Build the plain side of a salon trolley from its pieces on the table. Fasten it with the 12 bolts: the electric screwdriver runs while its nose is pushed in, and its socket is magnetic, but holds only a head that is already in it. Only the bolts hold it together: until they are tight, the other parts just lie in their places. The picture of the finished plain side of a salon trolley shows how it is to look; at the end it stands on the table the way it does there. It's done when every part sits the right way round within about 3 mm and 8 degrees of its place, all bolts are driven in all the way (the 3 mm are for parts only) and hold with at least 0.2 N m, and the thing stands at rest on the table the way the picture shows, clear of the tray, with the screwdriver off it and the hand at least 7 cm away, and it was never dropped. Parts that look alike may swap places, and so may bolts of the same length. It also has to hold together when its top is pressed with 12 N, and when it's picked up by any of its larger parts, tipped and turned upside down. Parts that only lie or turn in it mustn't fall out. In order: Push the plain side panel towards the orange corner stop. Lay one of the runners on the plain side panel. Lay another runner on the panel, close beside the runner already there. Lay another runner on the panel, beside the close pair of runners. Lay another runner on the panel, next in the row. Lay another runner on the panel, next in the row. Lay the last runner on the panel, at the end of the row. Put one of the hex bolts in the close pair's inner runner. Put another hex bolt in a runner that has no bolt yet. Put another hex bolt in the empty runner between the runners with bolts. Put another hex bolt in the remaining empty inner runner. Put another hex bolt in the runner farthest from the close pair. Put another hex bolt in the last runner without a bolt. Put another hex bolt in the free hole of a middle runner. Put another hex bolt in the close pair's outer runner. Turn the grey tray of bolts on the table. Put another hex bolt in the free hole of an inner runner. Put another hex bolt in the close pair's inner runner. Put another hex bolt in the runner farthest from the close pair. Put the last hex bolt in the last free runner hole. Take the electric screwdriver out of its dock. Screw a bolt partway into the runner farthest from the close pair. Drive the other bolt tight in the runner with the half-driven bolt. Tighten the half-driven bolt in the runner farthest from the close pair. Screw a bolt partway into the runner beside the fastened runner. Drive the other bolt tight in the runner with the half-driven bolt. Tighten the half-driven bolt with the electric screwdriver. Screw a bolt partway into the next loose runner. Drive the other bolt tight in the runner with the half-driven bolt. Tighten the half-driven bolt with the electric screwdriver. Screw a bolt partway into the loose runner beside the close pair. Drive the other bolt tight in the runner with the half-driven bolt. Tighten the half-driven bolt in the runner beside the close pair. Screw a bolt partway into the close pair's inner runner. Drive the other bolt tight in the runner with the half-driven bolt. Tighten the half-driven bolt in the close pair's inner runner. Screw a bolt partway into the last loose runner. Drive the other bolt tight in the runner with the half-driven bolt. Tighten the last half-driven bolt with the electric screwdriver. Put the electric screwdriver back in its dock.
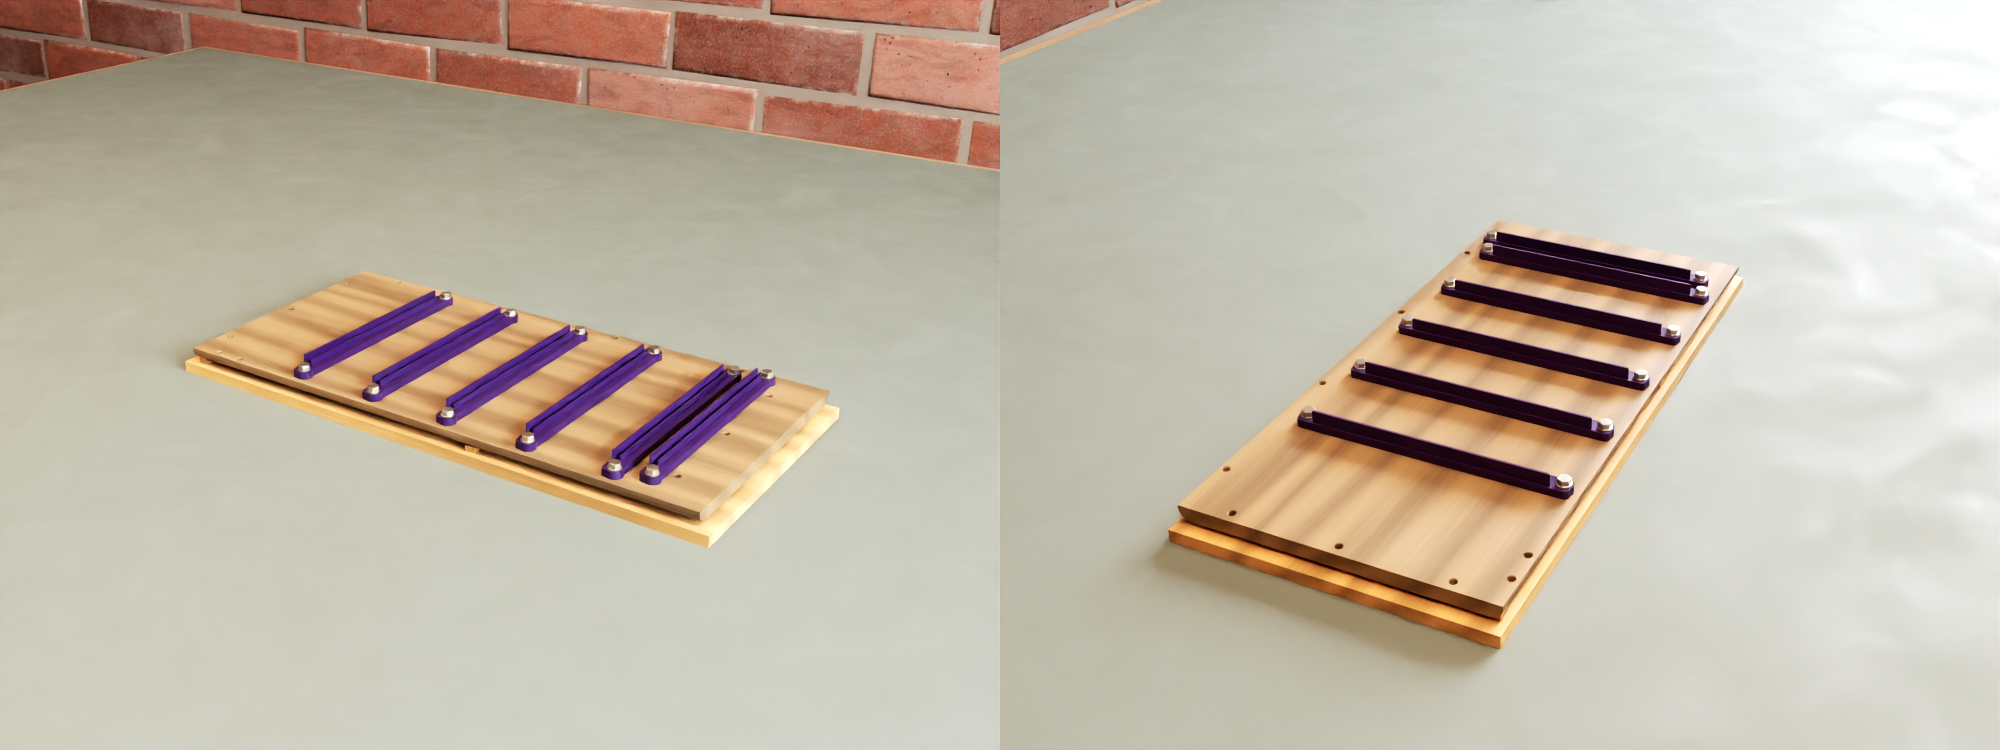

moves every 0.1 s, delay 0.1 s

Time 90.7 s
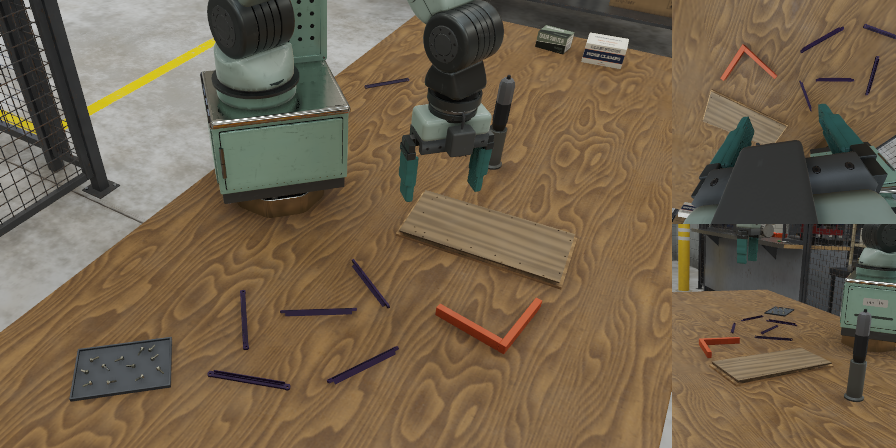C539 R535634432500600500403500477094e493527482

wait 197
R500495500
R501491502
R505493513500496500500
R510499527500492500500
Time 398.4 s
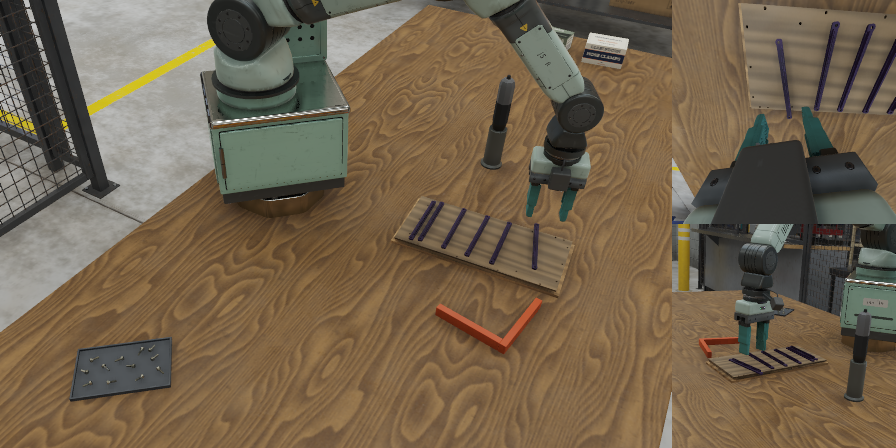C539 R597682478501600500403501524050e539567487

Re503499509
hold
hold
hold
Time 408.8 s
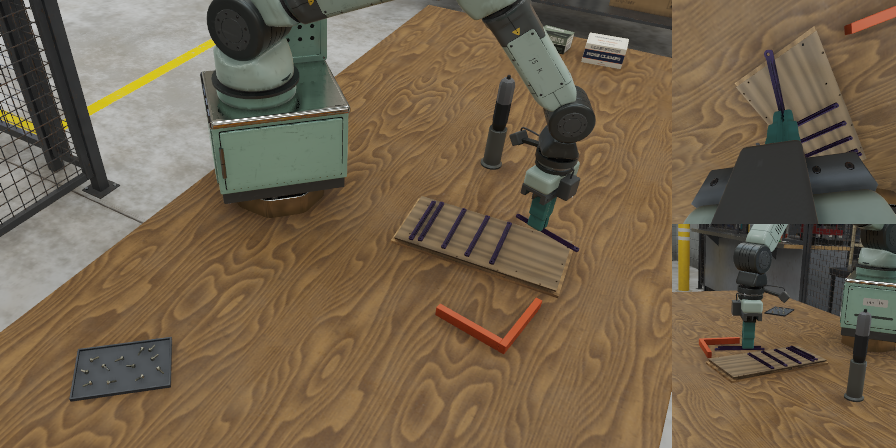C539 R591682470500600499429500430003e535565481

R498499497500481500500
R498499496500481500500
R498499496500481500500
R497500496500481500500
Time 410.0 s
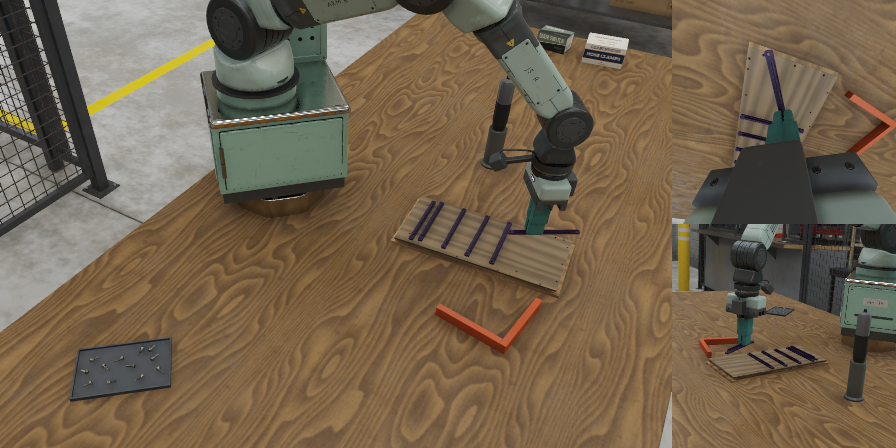C539 R588682465500600500504500400003e529567471

R498500497500481500500
R497501496500481501500
R498501496500481500500
R498501496500482500500
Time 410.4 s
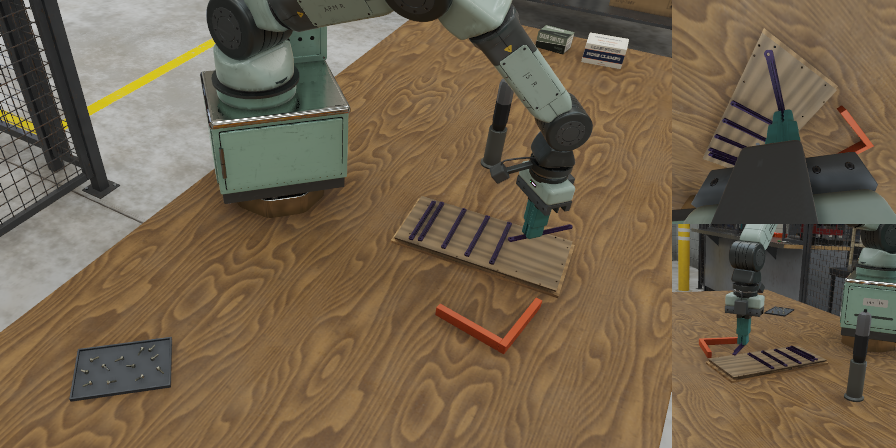C539 R587682464500600500532500405003e528568467

R498501496500481500500
R497502496500481500500
R497502497500481500500
R497502496500481500500
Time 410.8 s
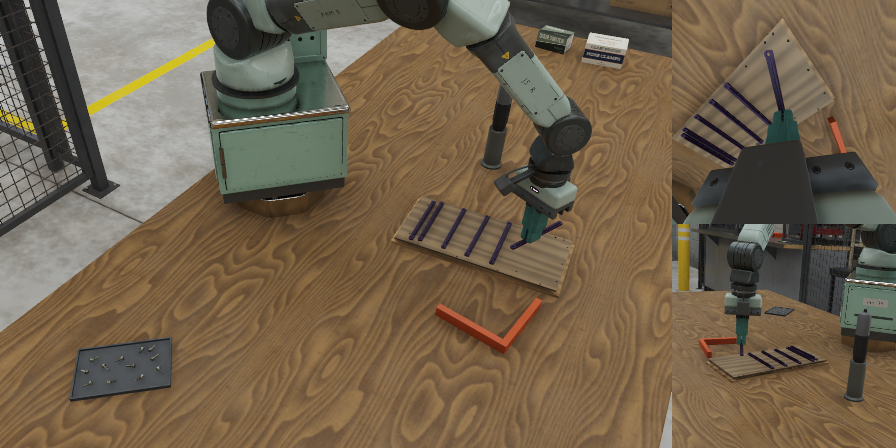C539 R586683462500600500557500418003e526569464

R498502496500481500500
R498503497500481500500
R497503496500482500500
R498503497500485500500
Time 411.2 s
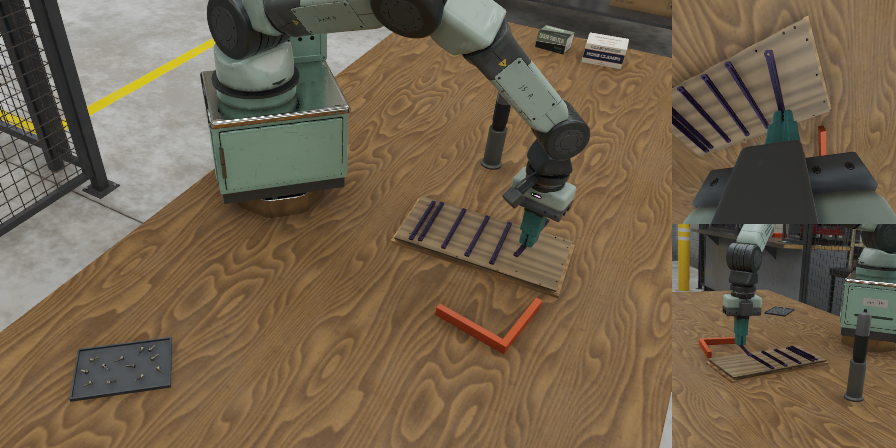C539 R585684460500600500578500438003e524571461

R498504497500489500500
R498506497500493500500
R499505498
R500502500500499500500
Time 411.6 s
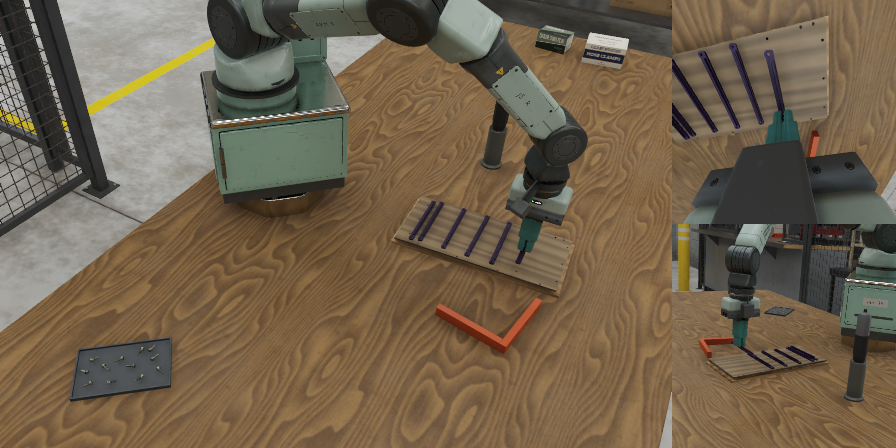C539 R584686459500600500588500453003e523573459

hold
R500500500
hold
Re509491514
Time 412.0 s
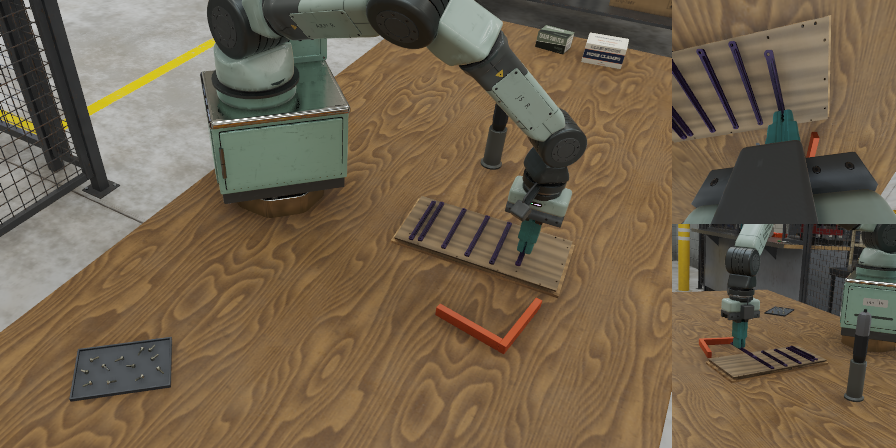C539 R584686459500600500589500454003e523573459

hold
hold
hold
hold
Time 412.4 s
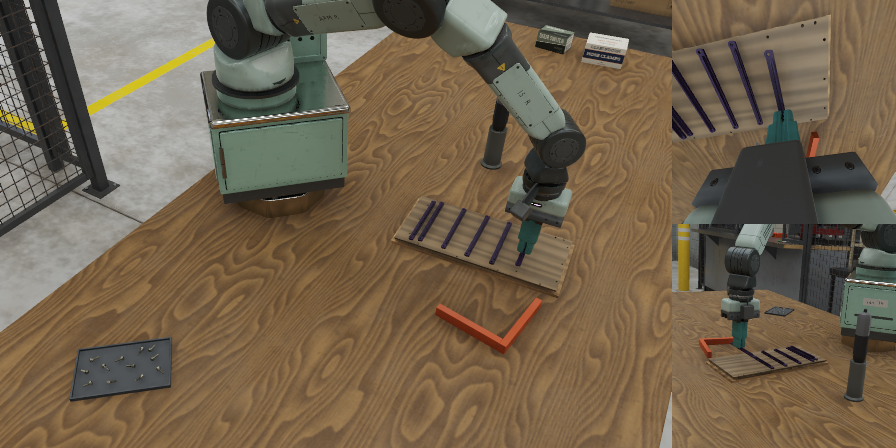C539 R584686459500600500589500453003e525571462

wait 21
R501501501
R502503503
R503505506
R503508507
R504510507
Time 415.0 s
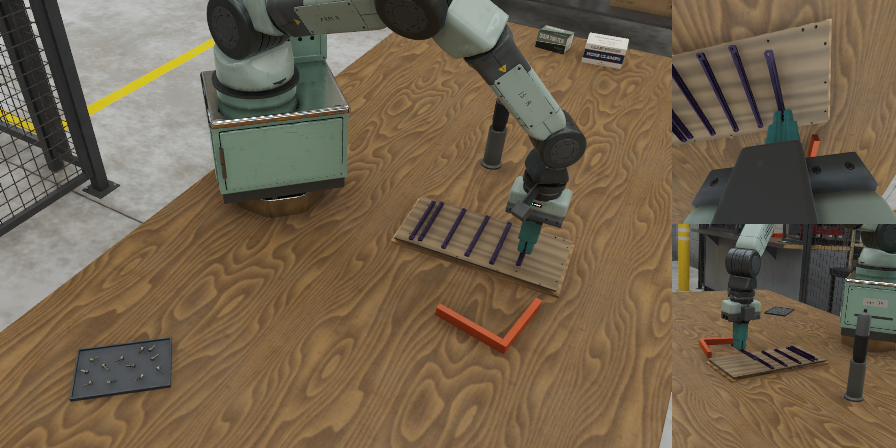C539 R585688461500600500589500453003e527573463

R503511505
R502511504
R501510502
R501507501
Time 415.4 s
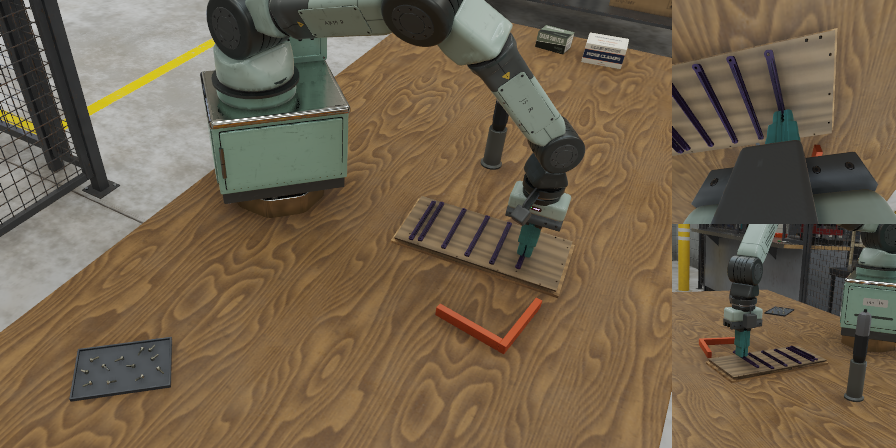C539 R586692463500600500588500453003e529575464

R500504500
R500502500
hold
hold
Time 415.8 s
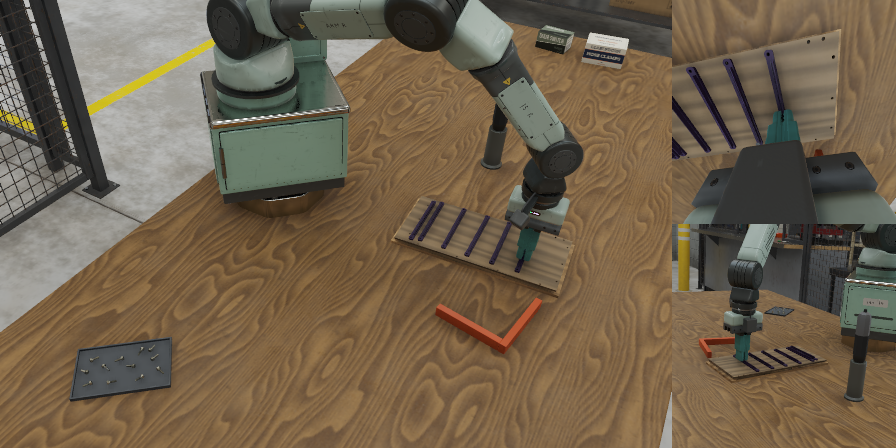C539 R586694463500600500589500453003e529577464

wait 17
R500500500500500500514
R500500500500500500507
hold
hold
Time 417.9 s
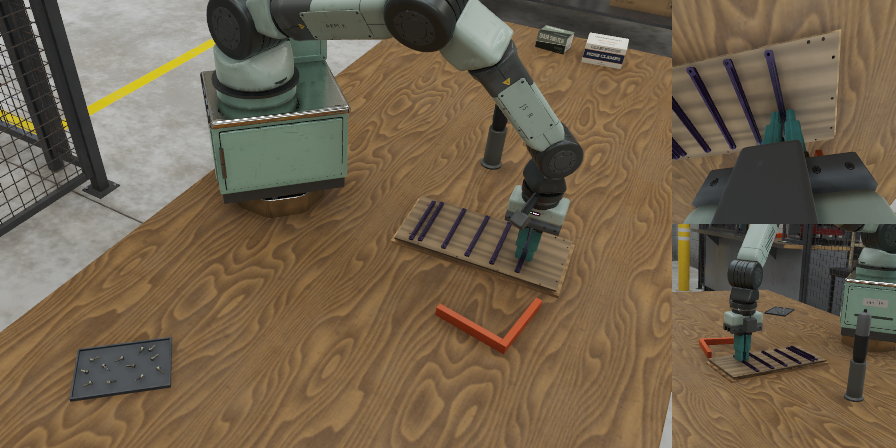C539 R586694463500600500589500453010e529577464

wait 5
Re503498504
hold
R500500500
hold
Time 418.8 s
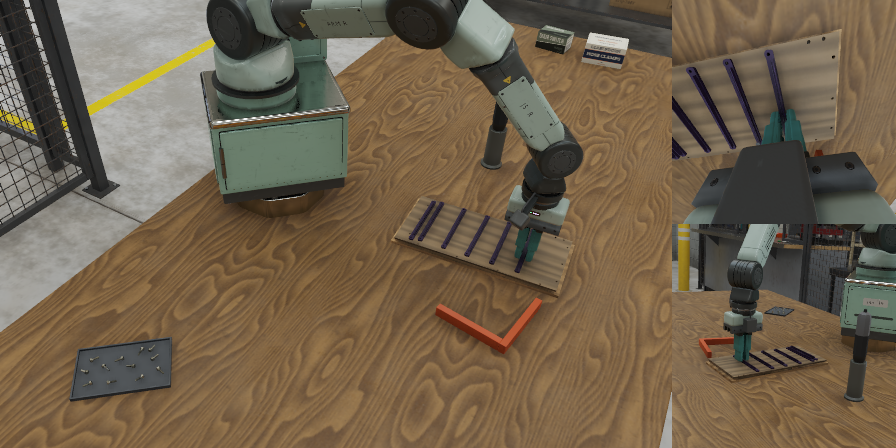C539 R586694463500600500588500453010e530576465

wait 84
R500499500
R500494500
R497489498500501500500
R487488492500505500500
R476489486500509500500
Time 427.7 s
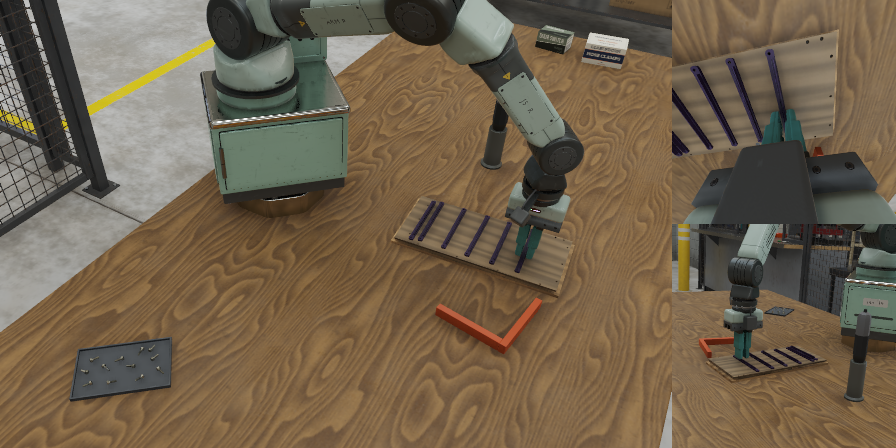C539 R585691462500600500588500452010e528573465

R468490481500513500500
R462491478500517500500
R458493477500519500500
R456494478500519501500
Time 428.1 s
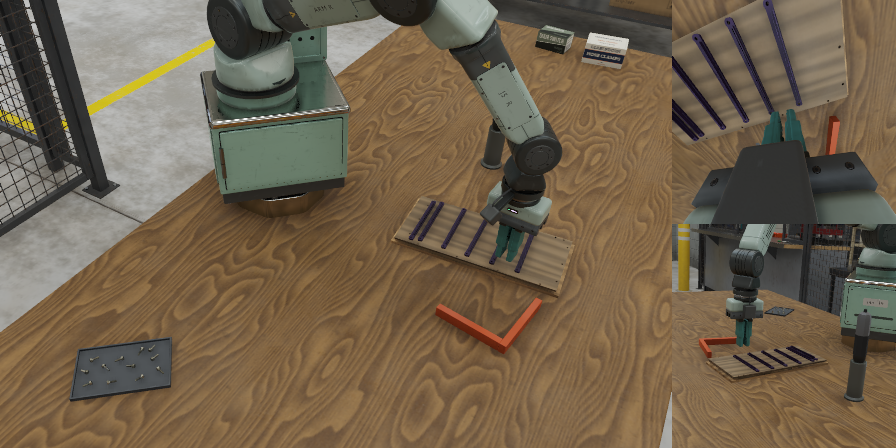C539 R570687454500600500576500434010e519563461

R457494480500518501500
R456494480500518500540
R457495482500518500540
R457496483500518501540
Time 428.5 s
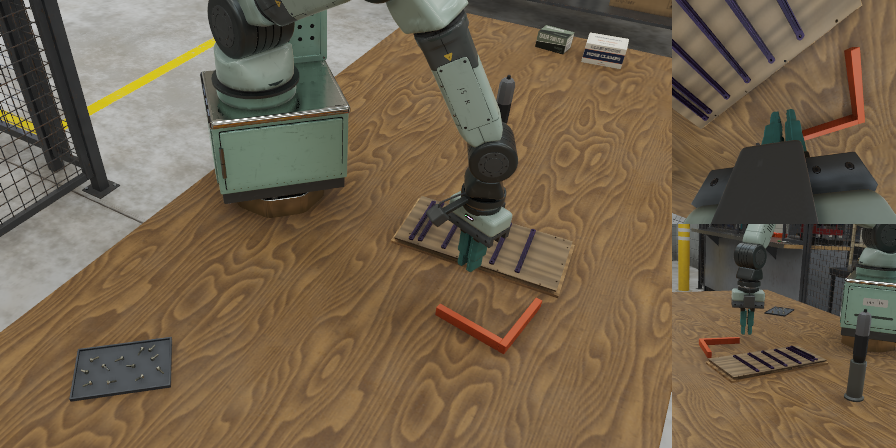C539 R551685445500600500555499417010e509556458

R457496484501518500540
R458495484500518500540
R459496486500518500540
R459496487500519500540
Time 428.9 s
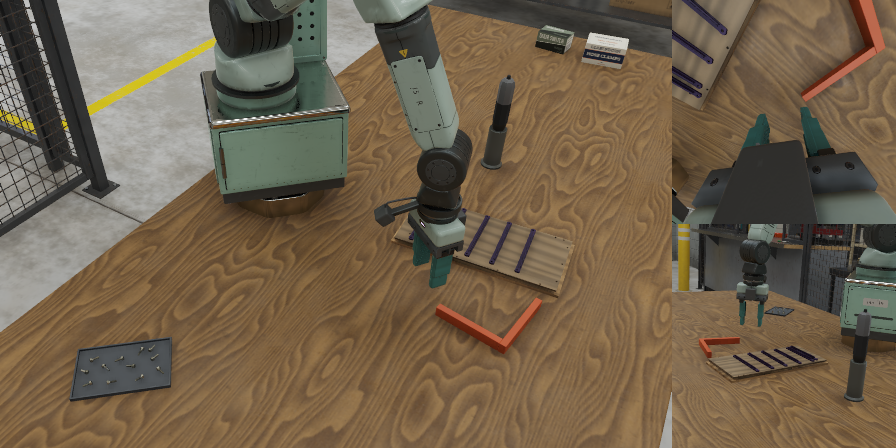C539 R535683439500600500534500406054e502552456

R460496487500518501500
R460496487500518501500
R460497488500518500500
R461497489500518500500
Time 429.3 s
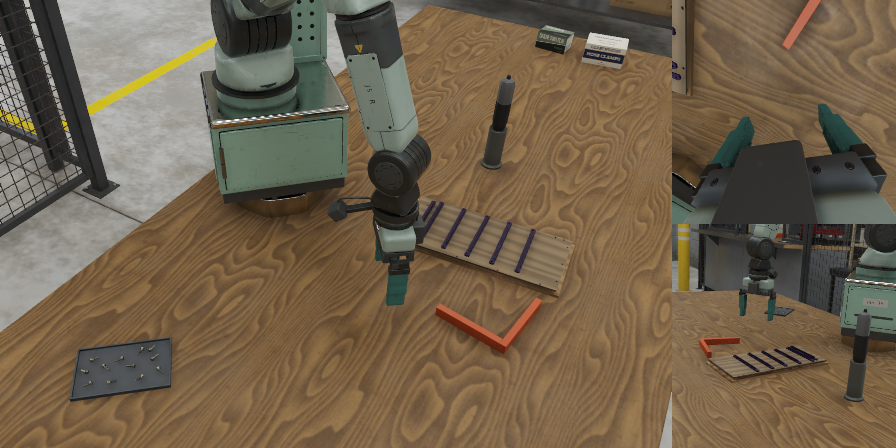C539 R518681434500600500507500400094e493548454

R461497489500518500500
R461497489500518500500
R461497488500519500500
R462497489501519500500
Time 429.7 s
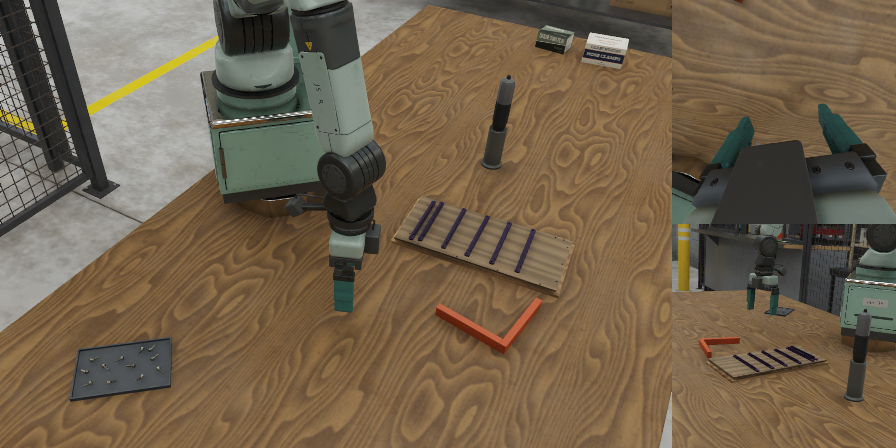C539 R501680429500600500479500402094e482545453

R462498490501518500500
R461498489500518501500
R461497489500518501500
R461497489500518500500
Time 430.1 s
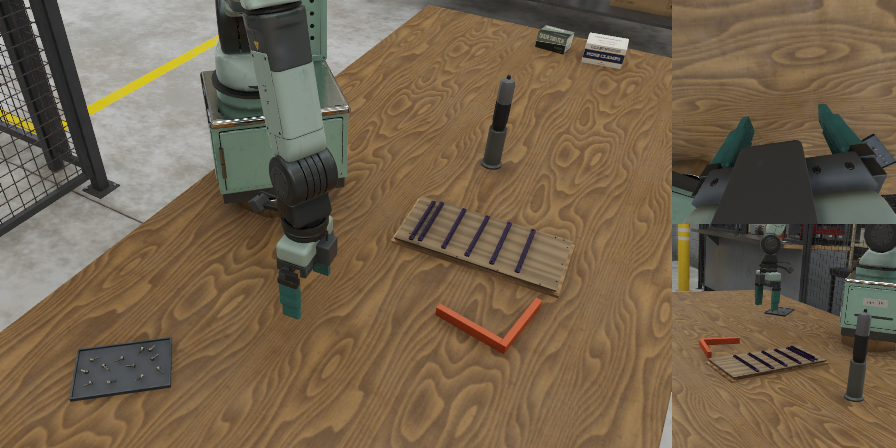C539 R484679425500600500453500412094e471544451

R460498489500518500500
R459498489500519500500
R458498489500519500500
R457498489500518500500
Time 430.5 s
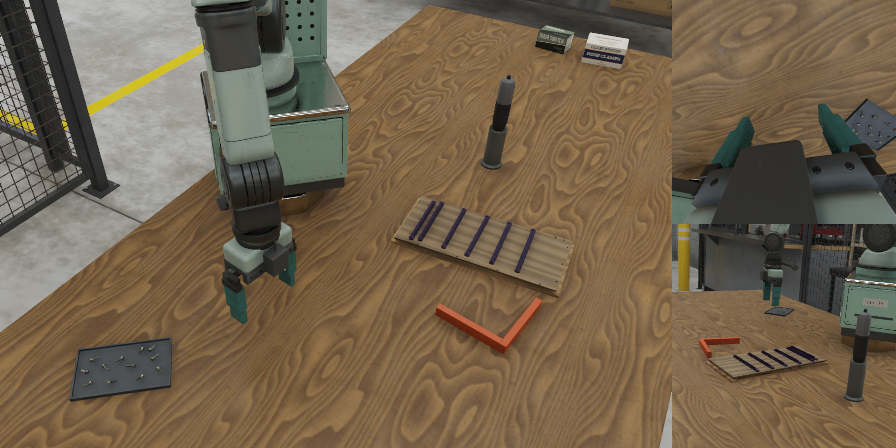C539 R467678420500600500431500428094e460544451

R457498490500518501500
R454499490500518501500
R454499491500518500500
R451499491499519500500
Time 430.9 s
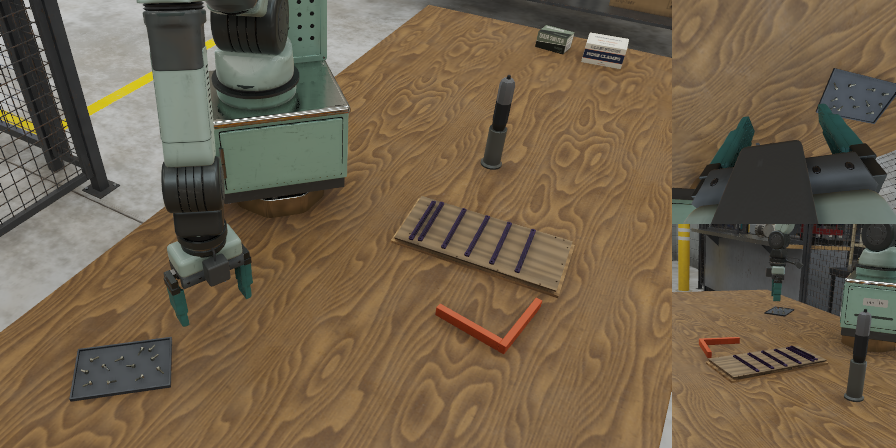C539 R448677416500600500414500449094e448545451

R452499492499518500500
R451500493500517500500
R457500495500513500500
R463500497500509500500
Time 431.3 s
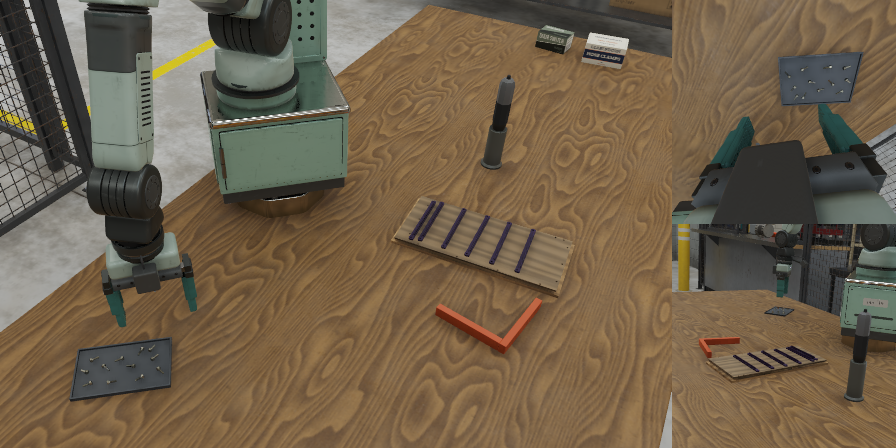C539 R425677413500600500403500477094e433548453

R473501498500505500500
R483501498
R493501499
hold
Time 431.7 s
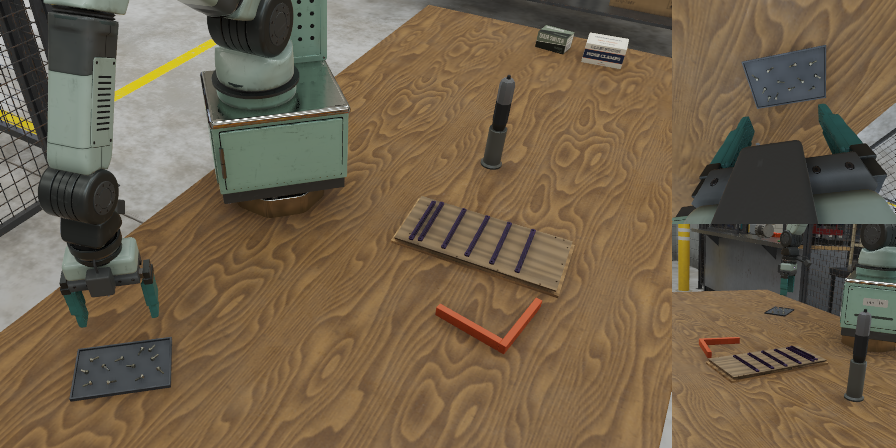C539 R415677412501600500401501483094e429550453

hold
hold
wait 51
R500498499500499500500
R500494499500498500500
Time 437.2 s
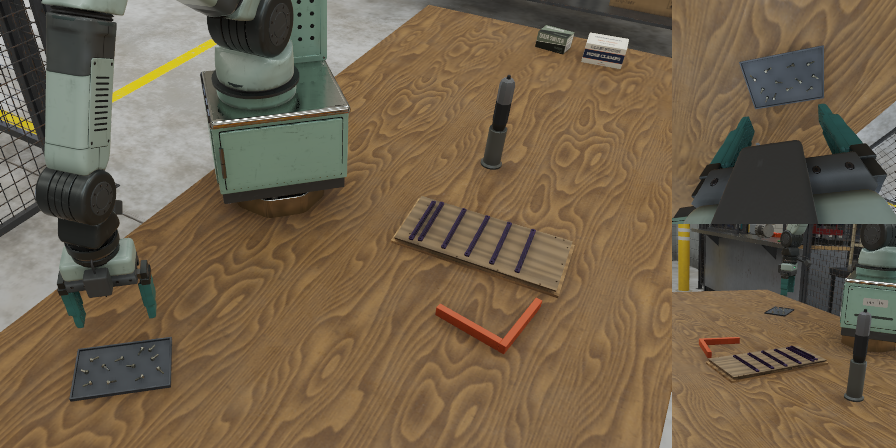C539 R414677412500600500401500483094e429550453

R499493498499495498500
R498494498497491496500
R496497497496488495500
R496500495495486494460
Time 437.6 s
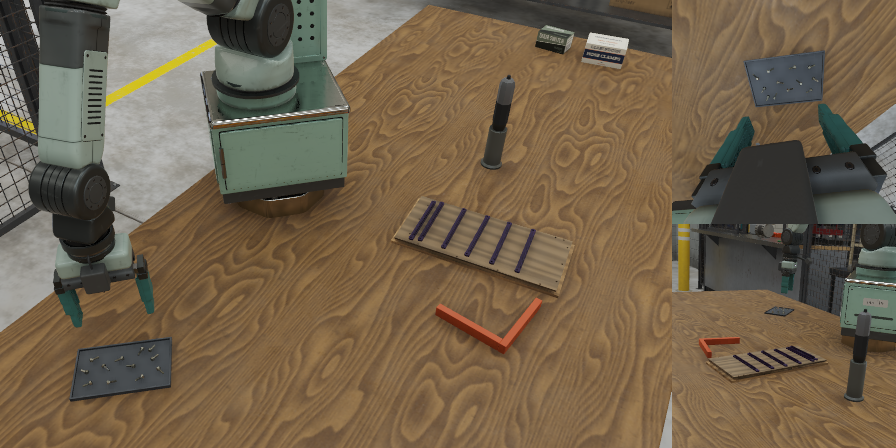C539 R414675411503600498403503475094e426549456

R496503494494484494460
R496504494494484494460
R496506494493484494460
R496508494493484495460
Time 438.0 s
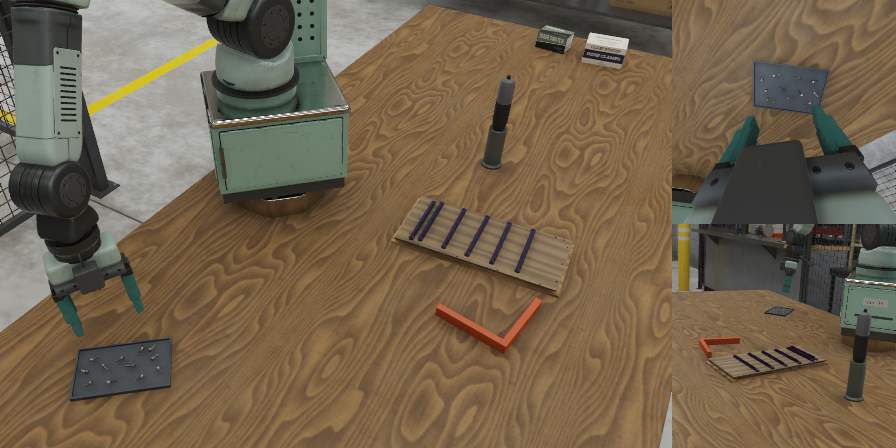C539 R412676409514599491413508451064e411553462

R495509494492484495460
R496510494492484495462
R495511494491484495500
R496512494491485495500
